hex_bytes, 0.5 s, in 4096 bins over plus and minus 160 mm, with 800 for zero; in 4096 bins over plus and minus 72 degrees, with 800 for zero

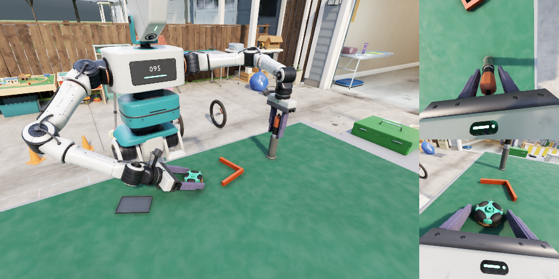R -56 565 697, 71 47 53, 59 2 -81, 104. L 314 446 893, 0 100 1, -44 -1 90, 52. Base. Camera 583, 1 48 88, 100 -2 0

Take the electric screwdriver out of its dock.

8008008008008008007F580D7EF810800800800FFA800800800
